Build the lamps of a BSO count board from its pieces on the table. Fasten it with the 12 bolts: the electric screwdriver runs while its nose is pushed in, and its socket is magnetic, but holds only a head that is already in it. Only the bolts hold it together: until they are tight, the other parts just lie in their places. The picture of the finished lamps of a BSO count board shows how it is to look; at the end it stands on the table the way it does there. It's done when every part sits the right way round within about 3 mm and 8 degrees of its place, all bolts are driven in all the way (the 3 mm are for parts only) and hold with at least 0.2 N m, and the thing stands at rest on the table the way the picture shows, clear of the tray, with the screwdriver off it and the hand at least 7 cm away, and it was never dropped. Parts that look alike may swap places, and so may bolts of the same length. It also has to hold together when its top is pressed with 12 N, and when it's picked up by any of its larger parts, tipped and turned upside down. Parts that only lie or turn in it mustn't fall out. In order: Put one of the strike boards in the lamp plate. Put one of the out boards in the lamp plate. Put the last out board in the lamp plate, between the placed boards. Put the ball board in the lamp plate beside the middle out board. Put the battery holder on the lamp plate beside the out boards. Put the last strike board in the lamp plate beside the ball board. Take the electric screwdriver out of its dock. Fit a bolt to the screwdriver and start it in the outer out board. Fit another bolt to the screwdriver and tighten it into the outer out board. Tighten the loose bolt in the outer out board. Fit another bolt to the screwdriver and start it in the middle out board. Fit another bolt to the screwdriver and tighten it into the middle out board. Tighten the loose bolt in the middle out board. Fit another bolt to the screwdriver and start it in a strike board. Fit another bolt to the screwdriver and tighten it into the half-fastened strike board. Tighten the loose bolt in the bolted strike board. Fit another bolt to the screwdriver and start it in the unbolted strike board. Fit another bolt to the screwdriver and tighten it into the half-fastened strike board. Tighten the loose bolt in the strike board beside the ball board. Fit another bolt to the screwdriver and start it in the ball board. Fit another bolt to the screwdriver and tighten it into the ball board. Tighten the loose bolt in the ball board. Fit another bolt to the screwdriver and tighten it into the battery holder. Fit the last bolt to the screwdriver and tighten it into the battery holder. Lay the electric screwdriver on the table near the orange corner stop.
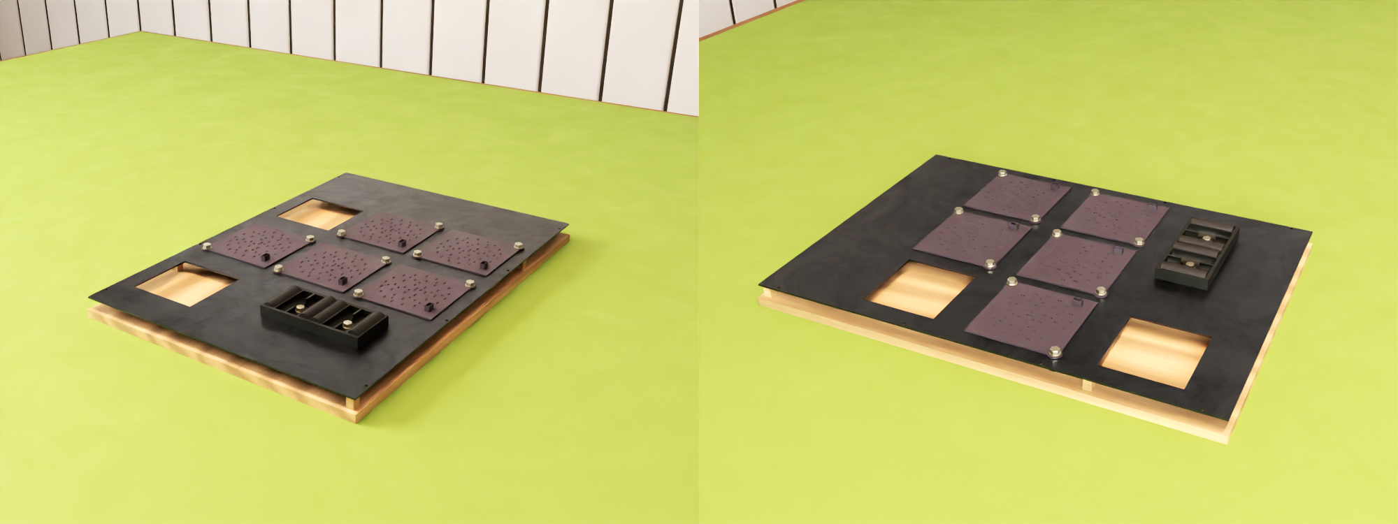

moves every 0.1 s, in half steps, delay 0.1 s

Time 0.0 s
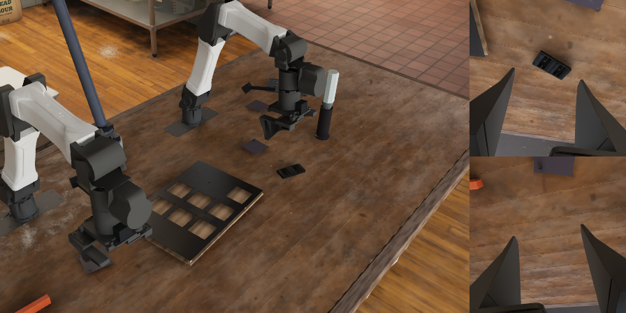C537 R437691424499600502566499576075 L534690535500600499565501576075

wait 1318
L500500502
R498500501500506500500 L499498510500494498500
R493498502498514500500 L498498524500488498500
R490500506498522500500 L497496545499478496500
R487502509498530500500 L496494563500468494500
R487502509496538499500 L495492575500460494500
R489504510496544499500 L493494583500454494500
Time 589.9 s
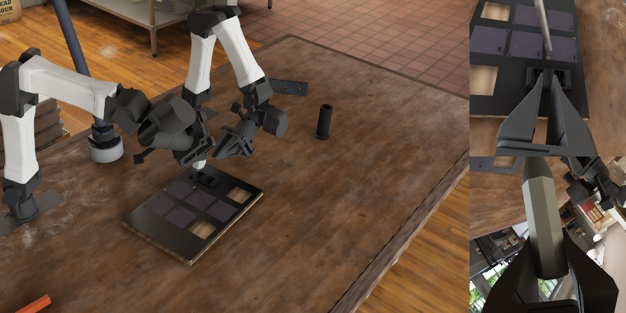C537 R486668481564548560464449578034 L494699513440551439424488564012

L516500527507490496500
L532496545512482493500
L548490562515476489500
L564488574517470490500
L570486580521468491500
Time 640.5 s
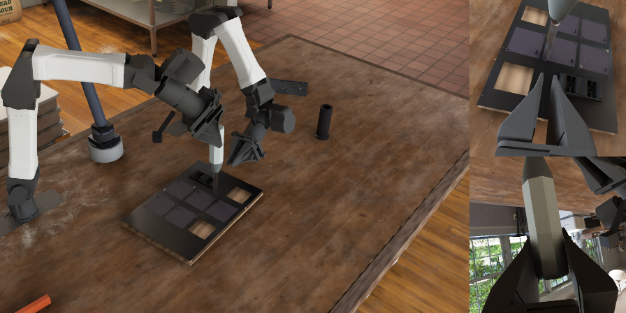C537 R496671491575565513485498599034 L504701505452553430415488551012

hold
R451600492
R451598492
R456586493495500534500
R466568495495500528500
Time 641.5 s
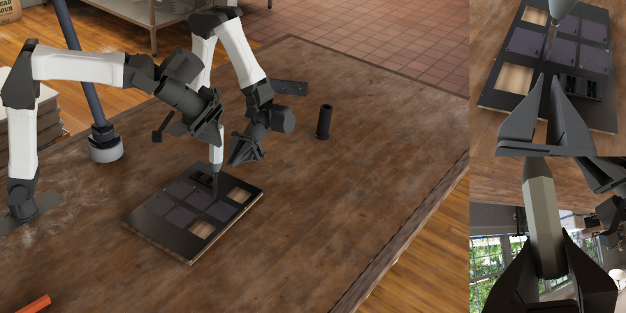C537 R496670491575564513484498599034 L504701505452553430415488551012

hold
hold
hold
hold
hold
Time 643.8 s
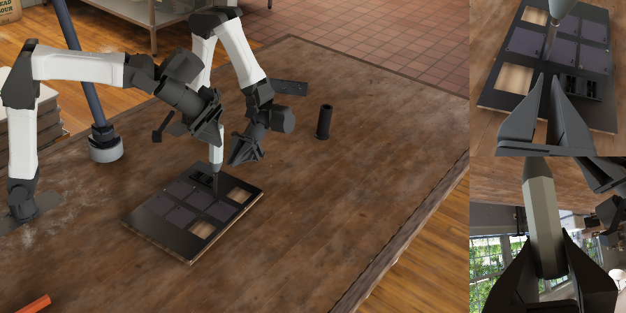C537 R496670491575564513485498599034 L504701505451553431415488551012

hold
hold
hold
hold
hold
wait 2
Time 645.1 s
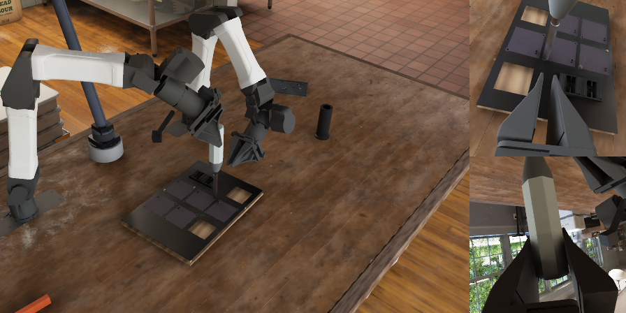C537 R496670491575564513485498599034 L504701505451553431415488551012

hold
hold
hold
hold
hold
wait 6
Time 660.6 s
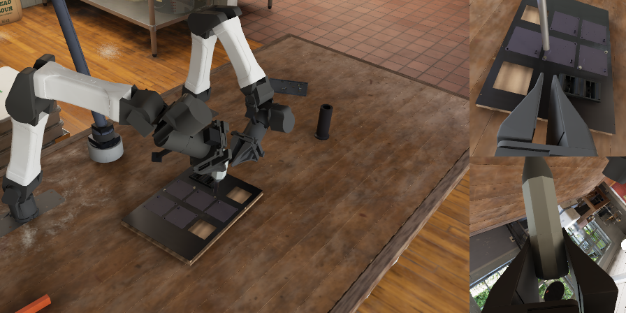C537 R498668470572554543487449585034 L504698506455555430413488547012

L523470564515474491500
L529480588519470490500
L531488605522468493500
L529494615524468496500
L527498622524466496500
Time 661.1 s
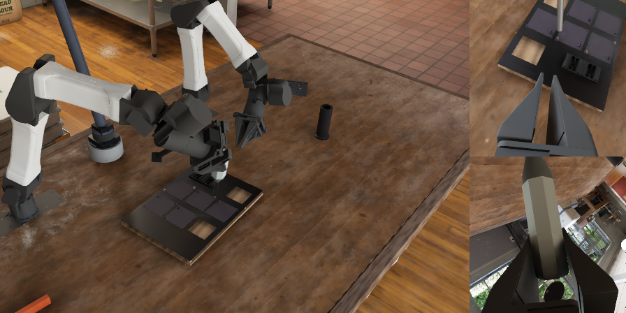C537 R498668470572554543487449585034 L511694522473566430404489527012

L526500626523468498500
L530496625523468498500
L535494622523468498500
L540492620525466498500
L539492621526466496500
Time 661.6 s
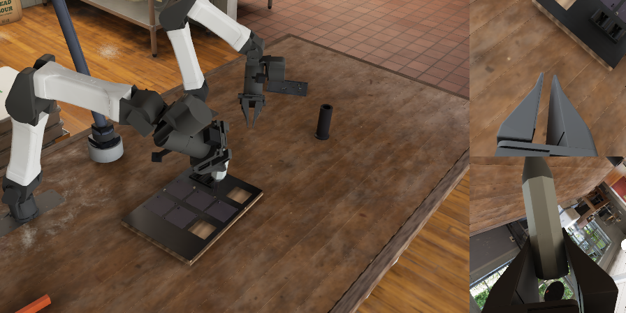C537 R498668470572554543487449585034 L518694548491577437401488500012

L539498623525468500500
L538504625524468504500
L541508624523470506500
L541512624523470506500
L542514626525470508500
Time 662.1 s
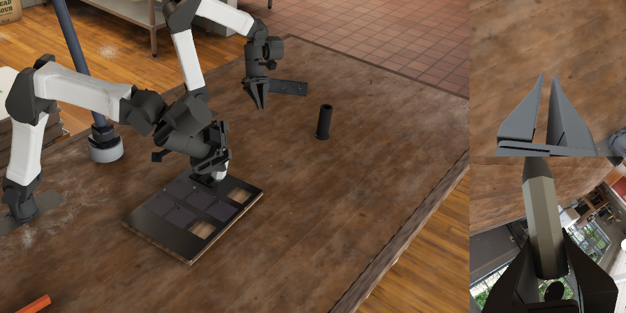C537 R498668470572554543487449585034 L526695573502587450405487473012

L543516631525468508500
L546520634527466509500
L548524636527464509500
L548526634527464509500
L548526634526464513500
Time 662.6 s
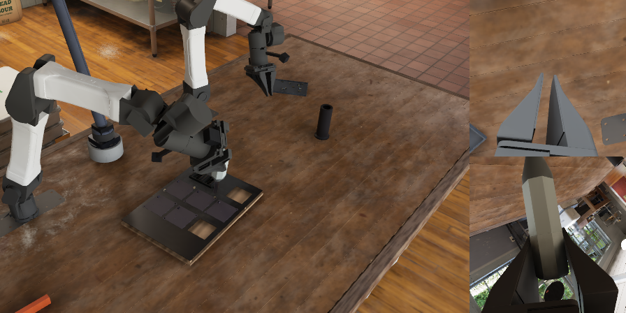C537 R498668470572554543487449585034 L535700602505595469416487447012

L546528634525464515500
L546530634523464516500
L543532633522466518500
L541530630522466518500
L539532621523468516500
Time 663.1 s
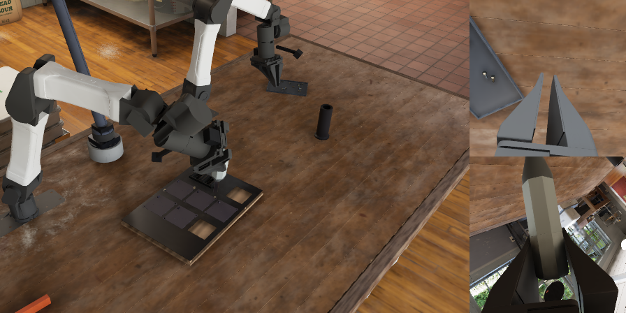C537 R498668470572554543487449585034 L543705626499599483431487429012

L534534608521468516500
L529538580517474513500
L525542554516480510500
L512542528510486509500
L499538510506490508500
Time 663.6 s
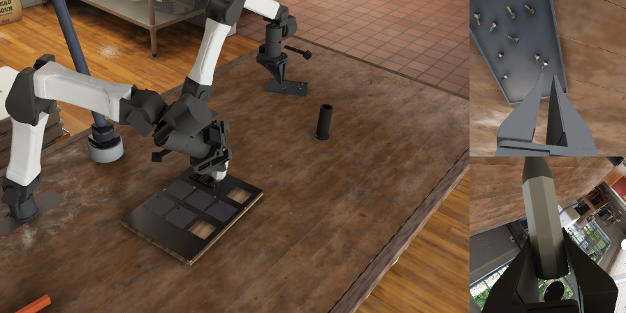C537 R498668470572554543487449585034 L547712641491599494445490417012

L498528500
hold
L495514495499500504500
hold
hold
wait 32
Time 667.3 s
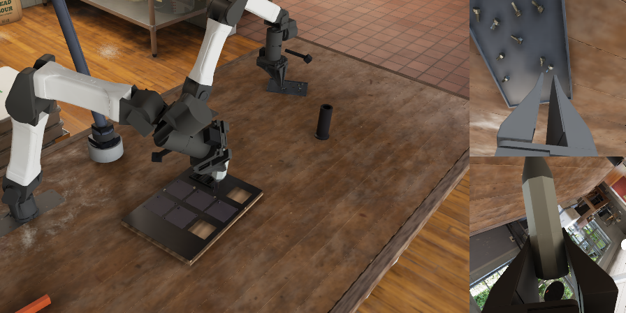C537 R498668470572554543487449585034 L547714641490599495447491416012

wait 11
L497510497
hold
hold
hold
L499512498
L499514498
L496518499500498502500
L494522500
L493526502499498504500
L493524502
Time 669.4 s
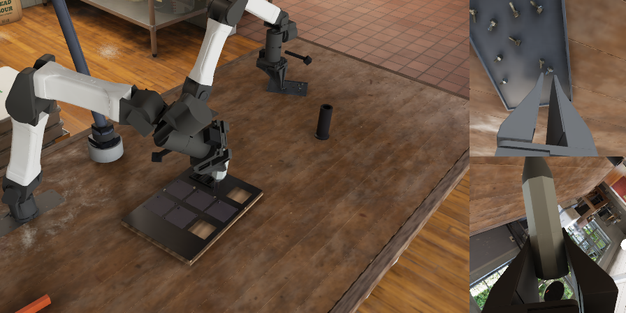C537 R498668470572554543487449585034 L547716642490599495448491415012

L493522502
L494518500
hold
hold
hold
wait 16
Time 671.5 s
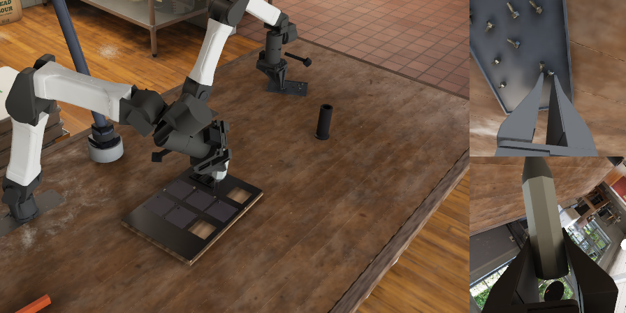C537 R498668470572554543487449585034 L547717642490599495448490415012

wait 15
L494514500500498502497
hold
hold
L490514498499498504497
hold
hold
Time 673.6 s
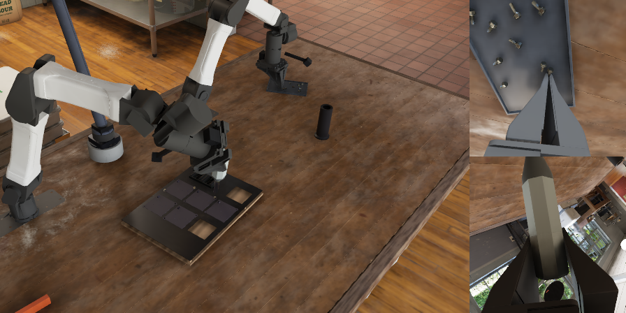C537 R498668470572554543487449585034 L547717642491599495448491415002

hold
L490514498497498503497
hold
hold
L492514500499498504506
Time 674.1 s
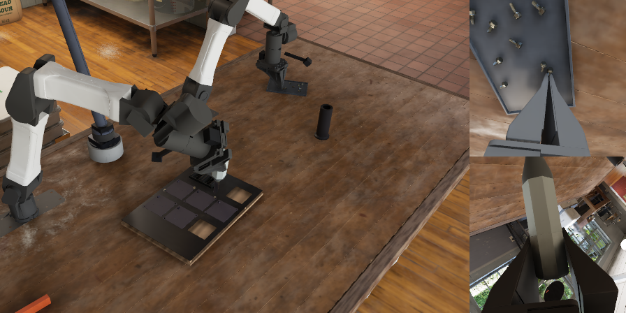C537 R498668470572554543487449585034 L547717642491599495448491415002

hold
hold
L492514498499498504506
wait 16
L494510499499500504514
L498504500500500502510
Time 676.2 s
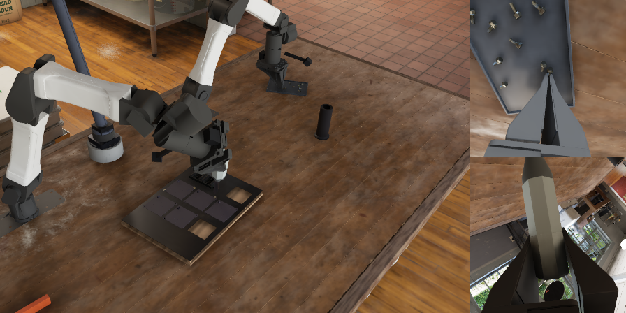C537 R498668470572554543487449585034 L547717642491599495448491415002

L502498500500500500500
L503496503
L503492503502498499500
L507482506
L506476508503500497500
L504470509503500497500
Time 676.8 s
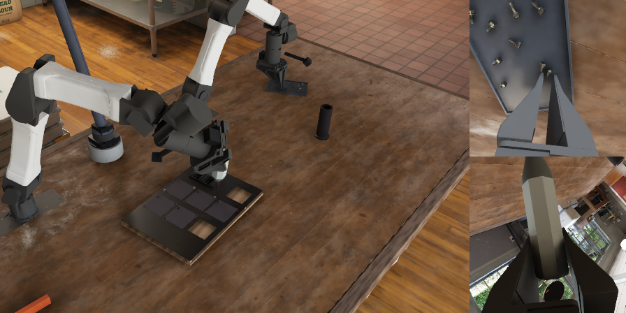C537 R498668470572554543487449585034 L547717642491599495448491415012

L500472506
L498474508502500499500
hold
L499482510
hold
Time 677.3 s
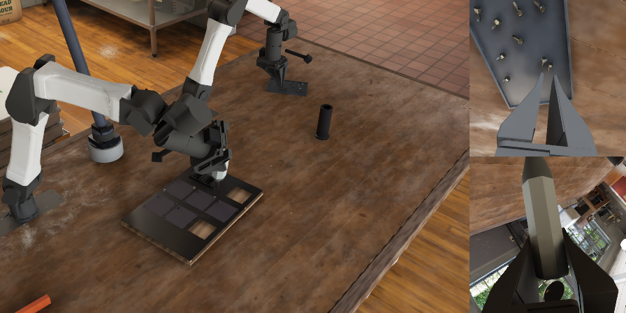C537 R498668470572554543487449585034 L547714642490599495448490415012

hold
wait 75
L501488504
L500496500502498499500
L499504498502496500500
L499508496502492500500
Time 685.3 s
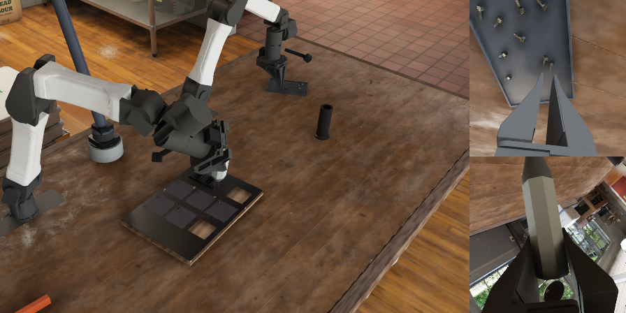C537 R498668470572554543487449585034 L547714642491599495448491415012

L500508494502490500500
L500508494504488499500
L500508494504488499500
L501506496504490499500
L502504499504492499500
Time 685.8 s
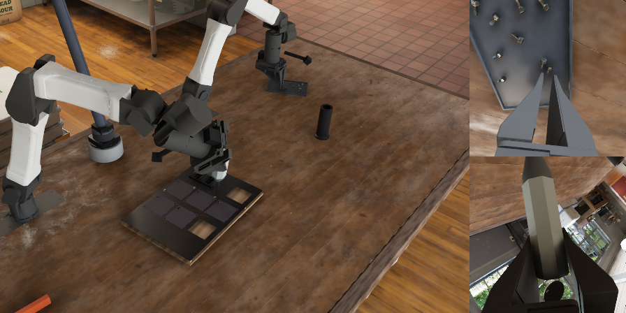C537 R498668470572554543487449585034 L547717641490599495456491411012

hold
hold
hold
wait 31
L502498500502500499497
hold
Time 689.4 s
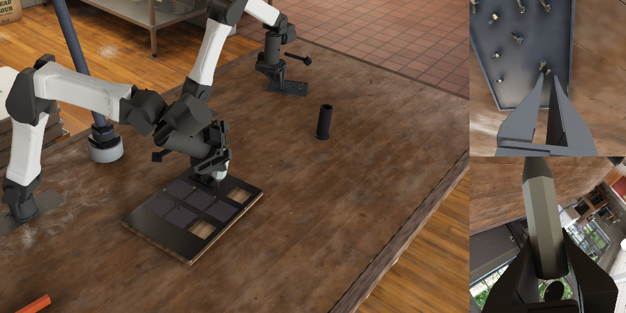C537 R498668470572554543487449585034 L547717641490599496457492410008

L502498499502500500497
hold
L500498500502498500497
hold
L500498500
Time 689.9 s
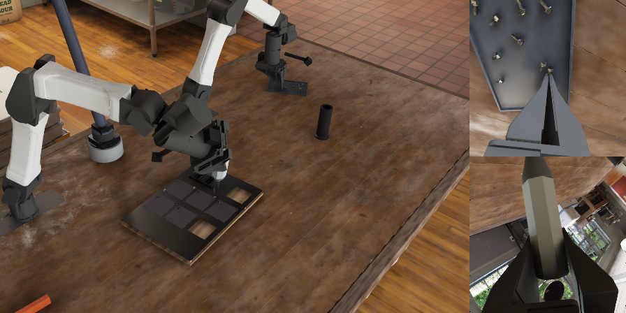C537 R498668470572554543487449585034 L547717641490599496458492410002

L500498500502500500506
L500498500
hold
L500498500500500498506
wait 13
R513454505
hold
hold
hold
hold
hold
hold
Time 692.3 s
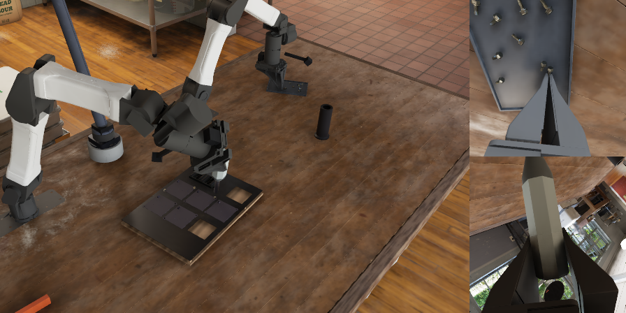C537 R498668470572554543487449585034 L547717641490599496458492410002

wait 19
R513452505 L500494500
R513444505501492482500 L501480502499502498500
R510432511500488477500 L504466501497506495500
R503406528495480470500 L504450491493512494500
R495392544495474464500 L504444476490520491500
R487388559492468457500 L500448452484528492500
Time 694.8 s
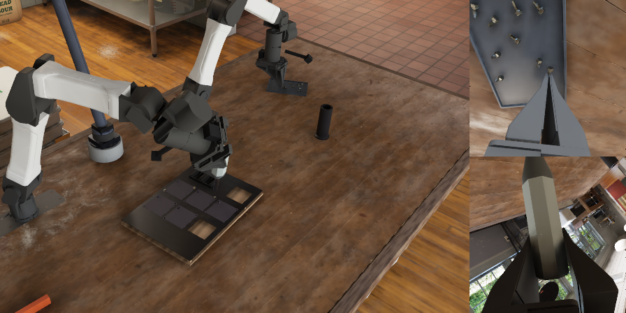C537 R498664472571552548478453585034 L547712638491599491450488414002

R480386571492462452500 L499456432479534493500
R473386582491458448500 L497462415477536494500
R469394583491456446500 L497466406475538494500
R470404585491456448500 L492470403475538494500
R472412584491458448500 L486474401475538494500
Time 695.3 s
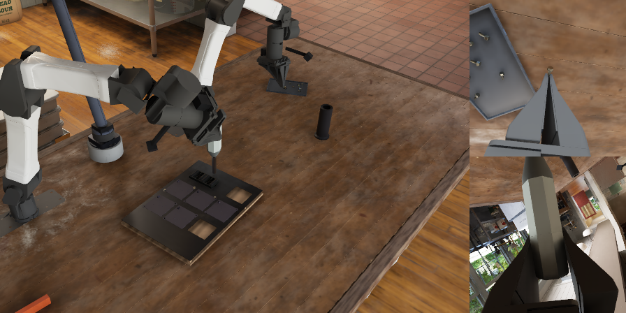C537 R492654485567541561450465579034 L547706623491597477432478430002

R472416584491458448500 L484474401475538494500
R469418583491458446500 L482474402475536494500
R467418580492458444500 L478474401472536495500
R465420580492460442500 L471476402472536495500
R465420580494460441500 L465478402472536495500
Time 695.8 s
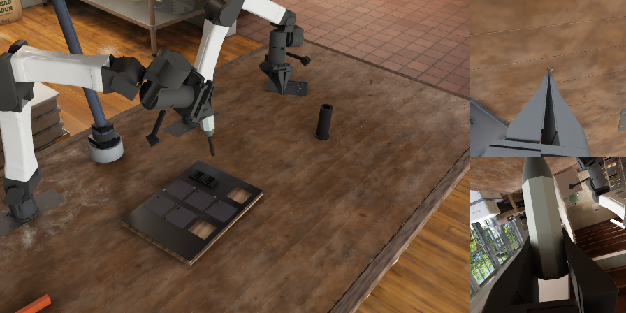C537 R486649501558532575425484564034 L544702603487592462416470456002

R468424576494462443500 L462478406472536495500
R474432570495464445500 L460478405472536495500
R481444559496470450500 L461480403472536497500
R494460546 L459482403474534497500
R504472532500488467500 L459482403474534497500
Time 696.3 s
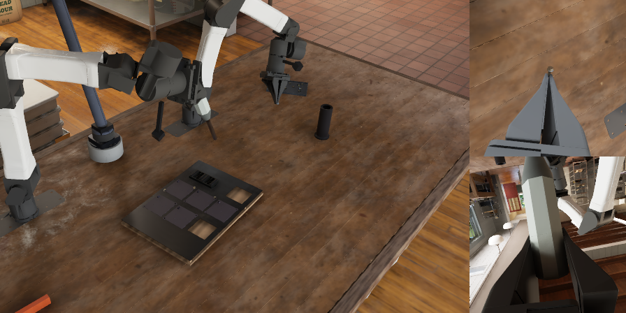C537 R482648513548525584413501549034 L537699583479583449407467485002

R511474523501492473500 L454482406472534495500
R513472516 L453484408470534495500
R512464511 L447486410470532495500
R510462509502496478500 L446488412472532497500
R511462507 L442492413472532497500
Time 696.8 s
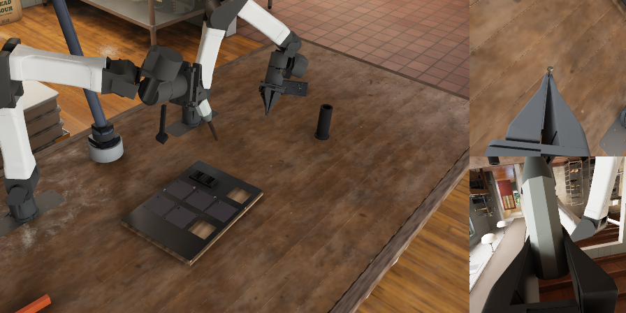C537 R482651515547524585412503548034 L528697564467573440406469514002

L442494413471532499500
L437496414471530499500
L436496418469528500500
L432500419469528500500
L429502422469528500500
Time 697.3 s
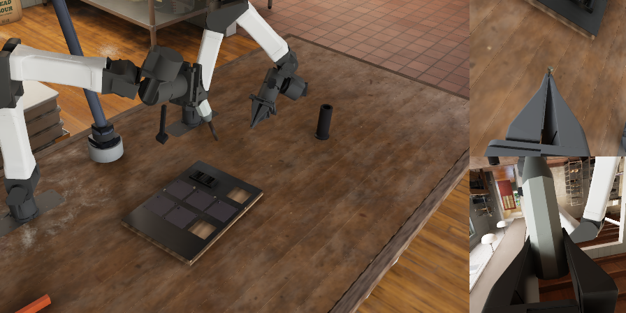C537 R482651515547524585412503548034 L515697547453559435412474540002

L427506423469528500500
L426510427468528502500
L428510434470526505500
L436510442474522506500
L452506455480516505500
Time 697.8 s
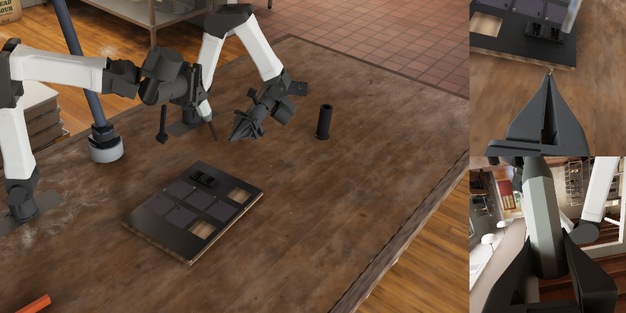C537 R482651515547524585412503548034 L501698532439545434422484561002

L467504467486512505500
L480502480
hold
hold
hold
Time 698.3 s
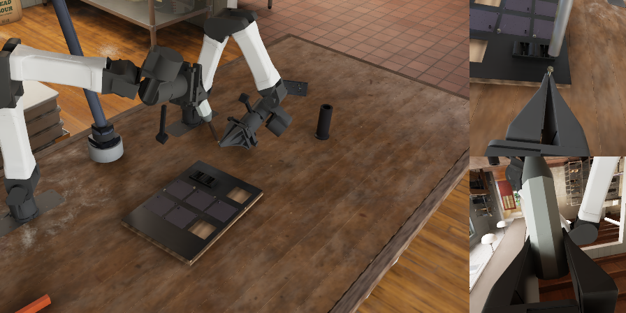C537 R482651515547524585412503547034 L497698528435541435426487566002

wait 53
R507452504502496478500 L499498498
R505446503502496476500 L499494496499498504500
R505446505 L498488493499498506500
L496484493496498507500
L496480491496498509500
L496480491496498509500
L496484491496498507500
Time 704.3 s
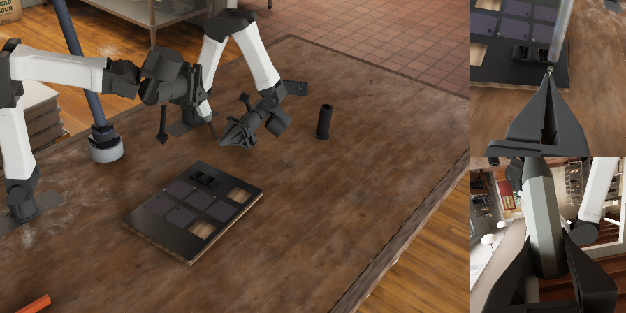C537 R482651515547524585412503548034 L496696527435537434426484565002

L496488491497498505500
L496490493498500501500
L498492493499502496500
R505450505502496478500 L500490494502502492500
R505452503 L501488494505502487500
